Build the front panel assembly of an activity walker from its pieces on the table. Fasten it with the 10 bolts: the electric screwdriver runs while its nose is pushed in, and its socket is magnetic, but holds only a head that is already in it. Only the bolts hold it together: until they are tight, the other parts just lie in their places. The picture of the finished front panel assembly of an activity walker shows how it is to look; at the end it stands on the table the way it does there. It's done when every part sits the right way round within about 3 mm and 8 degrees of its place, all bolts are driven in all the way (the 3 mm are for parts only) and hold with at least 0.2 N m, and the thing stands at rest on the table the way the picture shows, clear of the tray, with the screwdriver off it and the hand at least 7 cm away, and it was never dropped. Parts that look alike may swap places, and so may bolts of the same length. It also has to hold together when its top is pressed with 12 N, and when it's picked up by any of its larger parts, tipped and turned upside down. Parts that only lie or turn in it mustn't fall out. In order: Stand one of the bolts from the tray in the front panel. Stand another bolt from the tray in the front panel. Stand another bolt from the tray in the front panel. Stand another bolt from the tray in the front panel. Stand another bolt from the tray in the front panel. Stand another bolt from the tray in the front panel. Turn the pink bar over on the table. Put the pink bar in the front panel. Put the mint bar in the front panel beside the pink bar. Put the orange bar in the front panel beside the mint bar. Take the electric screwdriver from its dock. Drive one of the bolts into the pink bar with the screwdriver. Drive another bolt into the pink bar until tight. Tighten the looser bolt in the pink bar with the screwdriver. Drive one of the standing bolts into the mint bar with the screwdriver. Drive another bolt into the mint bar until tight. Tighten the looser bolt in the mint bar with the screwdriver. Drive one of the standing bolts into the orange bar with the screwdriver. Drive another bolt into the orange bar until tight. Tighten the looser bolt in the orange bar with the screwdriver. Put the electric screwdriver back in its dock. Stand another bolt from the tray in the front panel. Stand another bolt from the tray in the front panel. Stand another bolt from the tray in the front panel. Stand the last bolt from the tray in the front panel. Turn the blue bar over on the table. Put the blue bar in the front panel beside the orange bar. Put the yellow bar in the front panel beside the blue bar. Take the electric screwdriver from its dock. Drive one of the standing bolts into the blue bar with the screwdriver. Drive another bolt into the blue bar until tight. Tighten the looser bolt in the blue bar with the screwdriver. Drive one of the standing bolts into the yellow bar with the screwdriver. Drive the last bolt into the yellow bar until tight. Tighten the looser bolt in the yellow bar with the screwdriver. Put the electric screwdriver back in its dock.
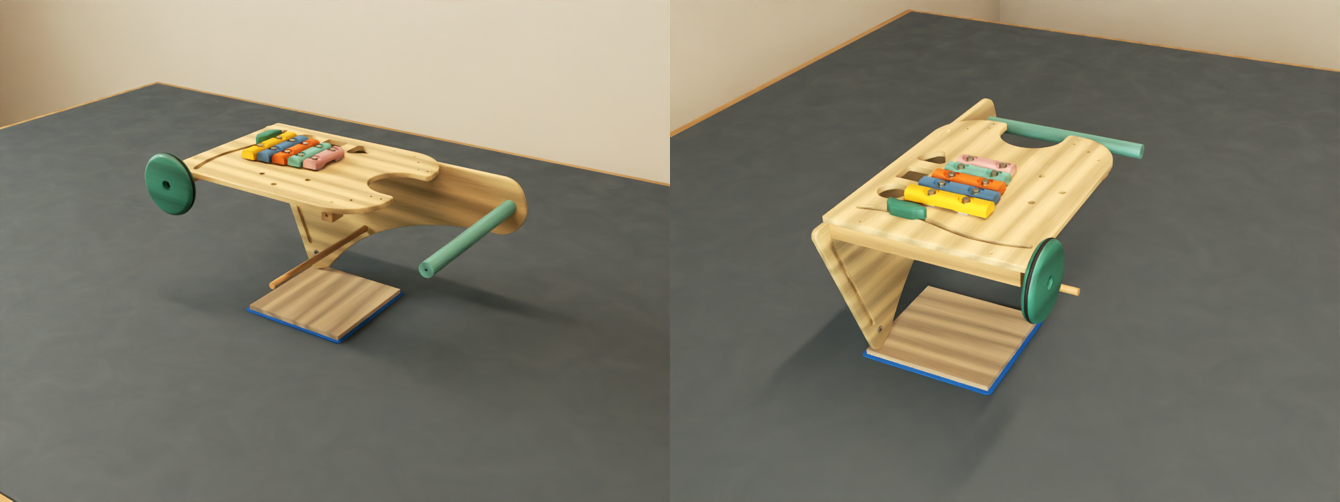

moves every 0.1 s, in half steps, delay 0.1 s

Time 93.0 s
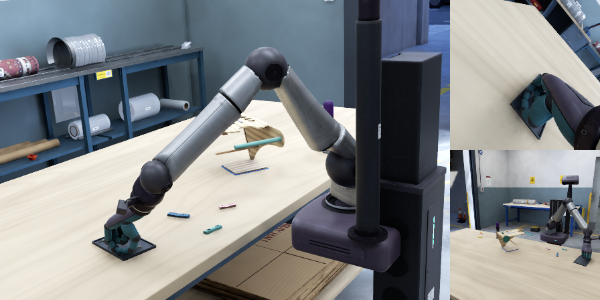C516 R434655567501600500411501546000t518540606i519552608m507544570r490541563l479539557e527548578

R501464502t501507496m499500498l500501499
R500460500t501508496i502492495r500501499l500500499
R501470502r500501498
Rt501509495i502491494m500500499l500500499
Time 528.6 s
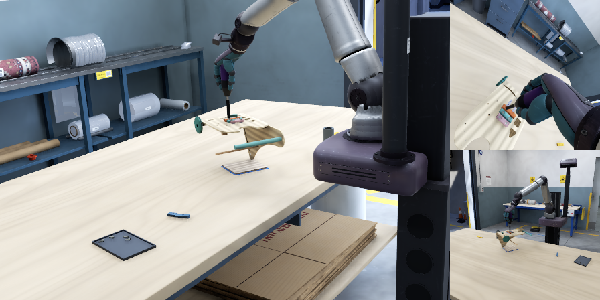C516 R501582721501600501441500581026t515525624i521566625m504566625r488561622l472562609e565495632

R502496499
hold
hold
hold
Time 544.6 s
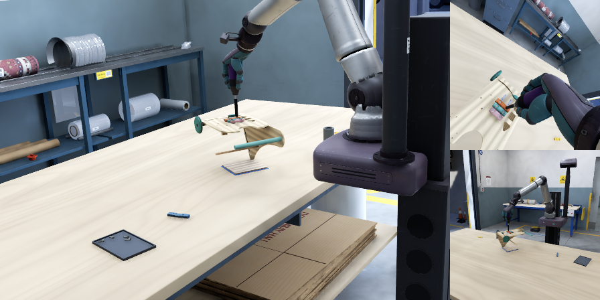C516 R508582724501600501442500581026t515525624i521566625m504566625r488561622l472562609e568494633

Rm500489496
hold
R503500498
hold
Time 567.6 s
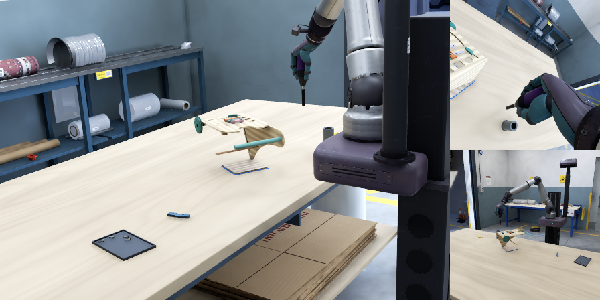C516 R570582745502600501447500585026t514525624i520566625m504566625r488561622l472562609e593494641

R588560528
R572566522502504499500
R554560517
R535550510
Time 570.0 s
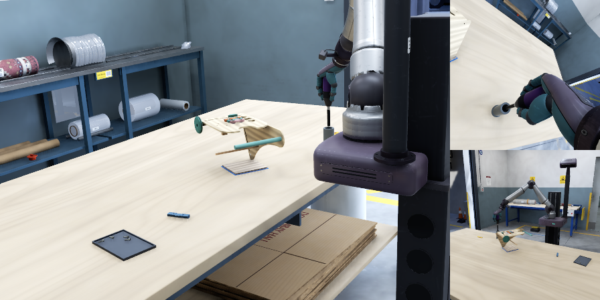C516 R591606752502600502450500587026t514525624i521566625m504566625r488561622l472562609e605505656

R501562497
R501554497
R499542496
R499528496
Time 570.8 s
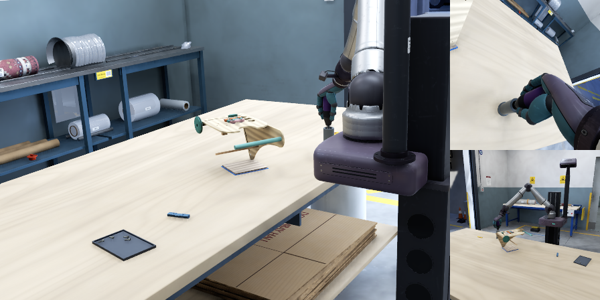C516 R591621752502600501450500586026t515525624i521566625m504566625r488561622l472562609e609512662

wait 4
Rt504534486
R501500497
R501504497
R499508496
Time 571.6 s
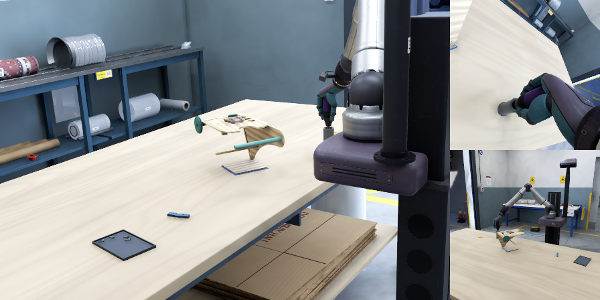C516 R591621752502600501450500586026t515525624i521566625m504566625r488561622l472562609e609512662

R499510496
R499510496
R501506497
R499504498t505534486
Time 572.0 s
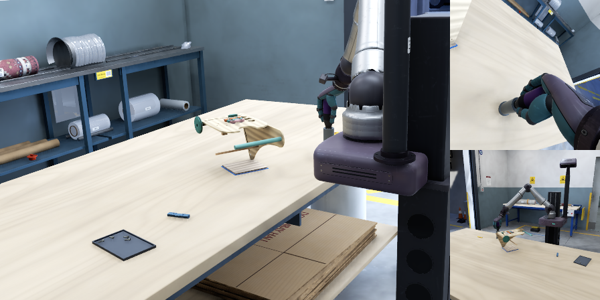C516 R591624752502600501450500587026t515525624i521566625m504566625r488561622l472562609e610513663

R500502500
R501504497
R501504497
R501504497t503534487
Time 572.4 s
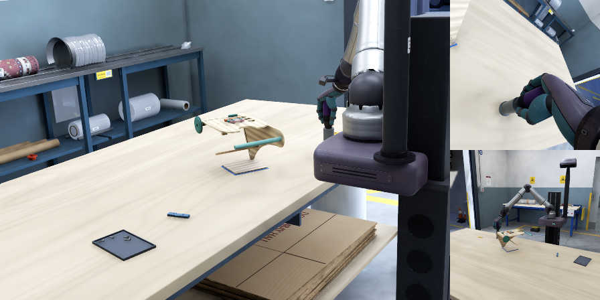C516 R590625752502600501450500587026t516525624i521566625m504566625r488561622l472562609e611514664

R501504497
hold
R499504496
R499504496
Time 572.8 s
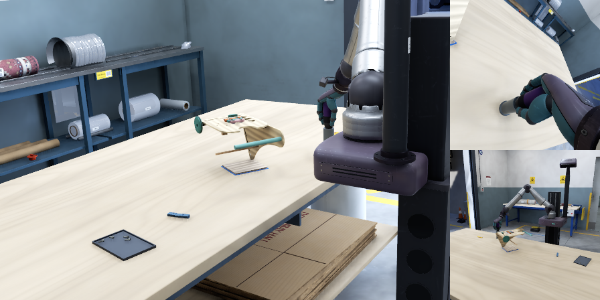C516 R591626752502600501450500587026t515525624i521566625m504566625r488561622l472562609e611514664

hold
R501496497
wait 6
R498498497t503530489i499483494m501491497
Rt501513497i499493498m500496499
Rt500499500i500501500m500501500r500501500l500501500
Rt500497500i500503500m500503500r500503500l500503500
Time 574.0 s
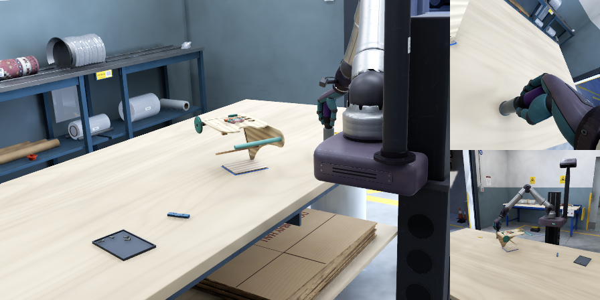C516 R591626752502600501450500587027t515524624i521566625m504567625r488561622l472562609e611514664

Rt500496500i500505500m500505500r500505500l500505500
Rt500487500i500514500m500513500r500514500l499518500
Rt500481500i500519500m500519500r500520500l500521501
Rt500486500i500515500m500515500l500517500
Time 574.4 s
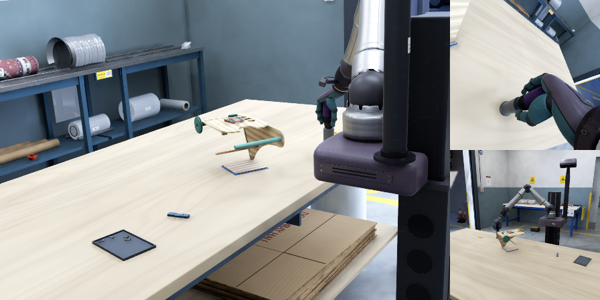C516 R590626752502600501450500586053t515512625i521580626m504580625r487574622l471579610e611514664

Rt500494500r500513499l502507499
Rl501504499
hold
R501488497
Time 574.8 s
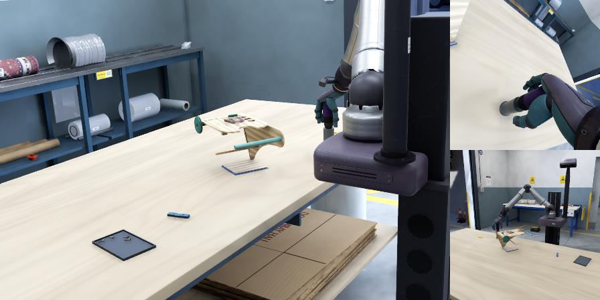C516 R590626752502600501450500586067t515506625i521587626m504588625r487587621l473586610e611514664

R499472496
R498444497
R498418497
R499398498
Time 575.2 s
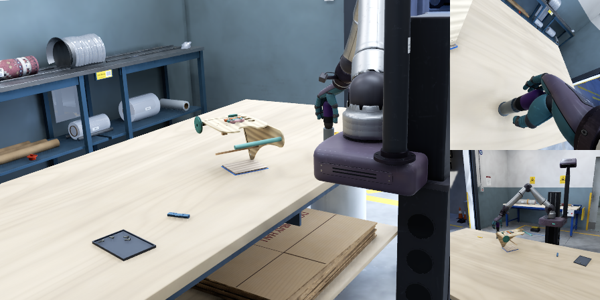C516 R590620752502600501450500587067t515506625i521588626m504588625r487587621l473589609e610512662

R501388497
R501394497
R499410496
R499440496498500501500
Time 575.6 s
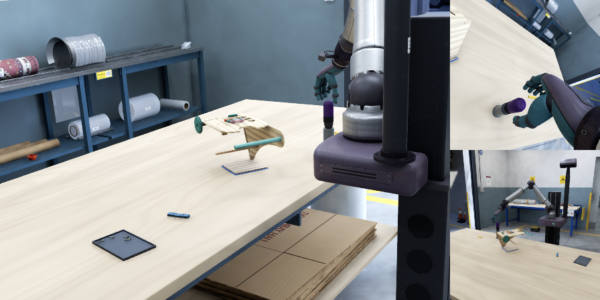C516 R590602752502600501450500586067t515506625i521588626m504588625r487587621l473589609e604504655

R499468496
hold
hold
hold
hold
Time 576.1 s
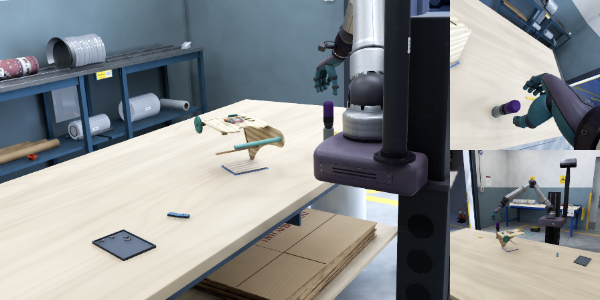C516 R590597751501600500450500586067t515506625i521588626m504588625r487587621l473589609e603502652

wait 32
Rt500499500i499501500m500498500
Rt500495500i498507500m500484494r500491499l500498501
Rt500488500i496513500m501466478r501469487l503476500
Rt500484499i495514499m502462460r502455463l507453483
Rt500487498i496511498m502473461r502465449l506454458
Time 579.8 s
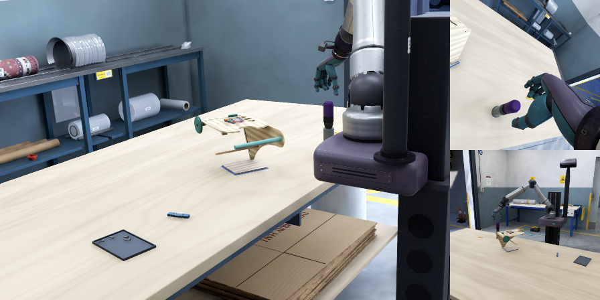C516 R590597751501600500450500586068t515494625i517601625m505554603r488556607l478563608e603502652

Rm501489475r501484460l501475454
Rl501497468
Rm500499494r501500495l501502490
Rm500500495r501500498l501500498
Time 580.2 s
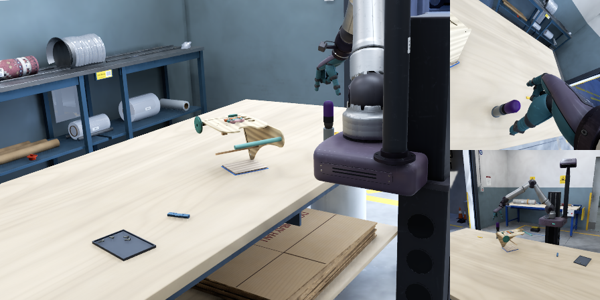C516 R590597751501600500450500587071t515488623i515604624m506543579r489540567l478538562e603502652

Rl501500498
Rl500501498
Rl500501498
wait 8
B502502500
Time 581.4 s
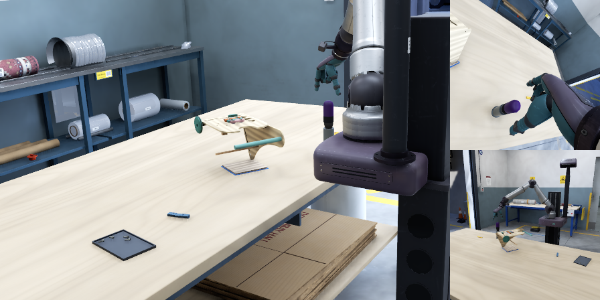C516 R590597751501600500450500586071t515488623i515604624m506543574r490540566l479539560e603502652

B507512500
B516525500
B522535500
B524538500
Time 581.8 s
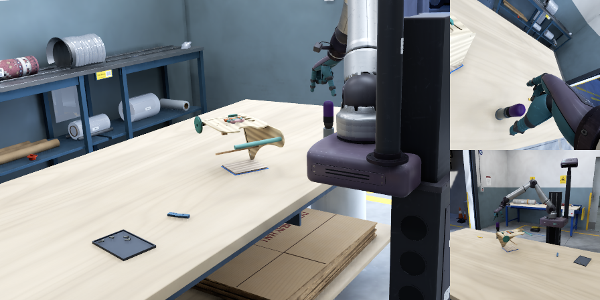C516 R580597747501600500450500586071t515488623i515604624m506543574r490540566l479539560e593501648

B520532500
B512519500
hold
hold
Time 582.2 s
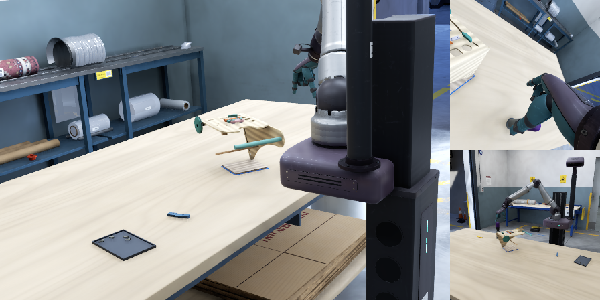C516 R569596743502600501450500586071t515488623i515604624m506543574r490540566l479539560e583502644

hold
hold
hold
hold
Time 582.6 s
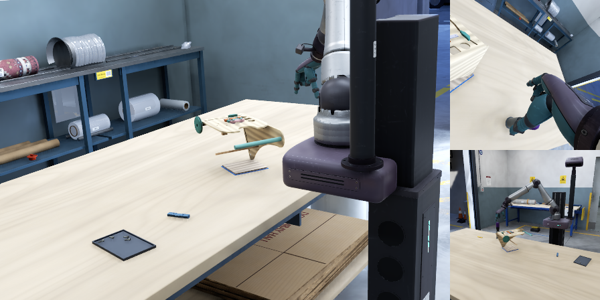C516 R570597744501600500450500586071t515488623i515604624m506543574r490540566l479539560e583502645

hold
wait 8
R494494492
R481486474500498500500
R460480450500496500500t500515501i500491501
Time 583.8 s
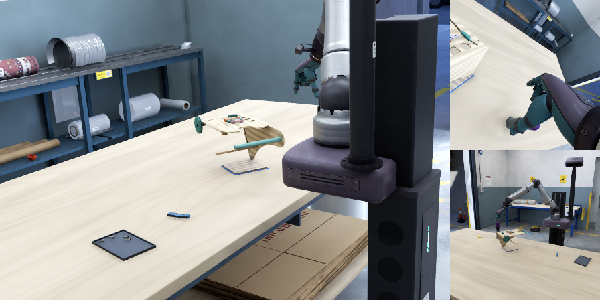C516 R570597744501600500450500586071t515488623i515604624m506543574r490540566l479539560e583501644

R438482424500492500500t501517499i500488501
R423488405500490500500t500515497i500487500
R416492395500490500500t500510491i500489491
R417494392500490500500t500512484i500487484
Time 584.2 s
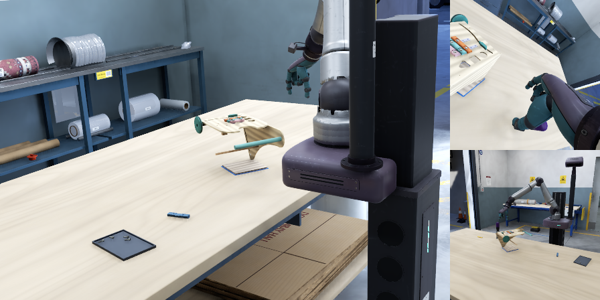C516 R561594733501600501447500585049t515504622i515592625m506543574r490540566l479539560e580496636

R417498392498490501500t501511486i501489484
R418498394498488501500t501512491i501490490
R416496395498488501500t501510497i501490497
R415496393498488501500t501512499i501488499
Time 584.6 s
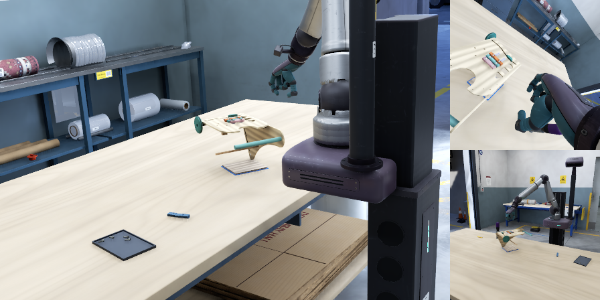C516 R545593713501600500441500581025t516519607i516575608m506543574r490540566l479539560e576489621

R417498392500490500500i501488500
R418500391500490500500i501493500
R418500391498488501500t501503500i501495500
R418500391498488501500t500504500i500496500
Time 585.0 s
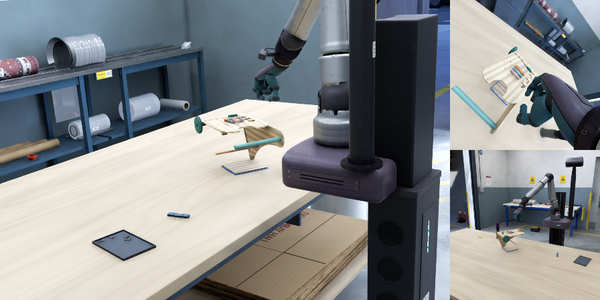C516 R530593694501600501436500577009t517530606i518563608m506543574r490540566l479539560e573486609

R418498394498488501500t500498499i501496498
R418498394498490501500t501505497i502489495m500500498r500501498l500501498
R416498395500490500500t501512493i503484491m500500497r500500497l501500497
R413500394500488500500t502515493i503486492m500500497l501500497
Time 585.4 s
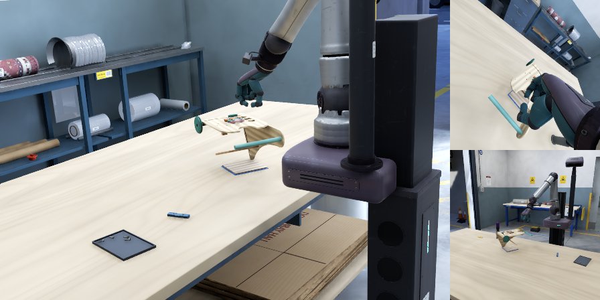C516 R517593678501600500432500573005t517531605i519558606m506543573r490540565l479539559e572485601

R415498396498488501500t499496503i498508505m500500502r500500502l500500502
R415496396498488501500t499496504m500500502r500500502l500500502
R416494395498490501500m500500502
R417496392498490501500m500500501r500500501l500500501
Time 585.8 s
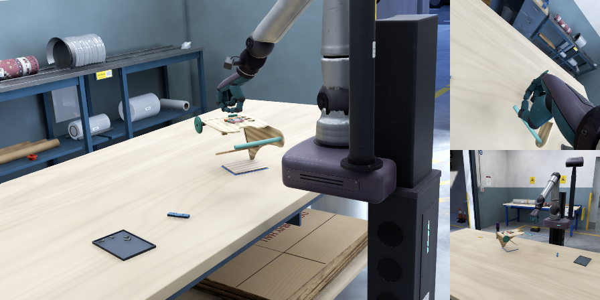C516 R503593660501600500427501568000t518535605i519556607m506543573r491540565l479539559e572484595

R416498390498490501500i500501500
R416498390498490501500
R417498392498490501500
R417496392499490503500
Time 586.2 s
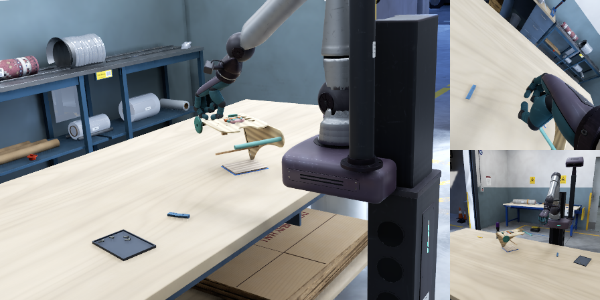C516 R486592639501600500422501562002t517534606i518559608m506543574r491540566l479539560e571484596

R418496394499490503500
R416496395499490503500
R416498398498490501500
R418498401498490501500
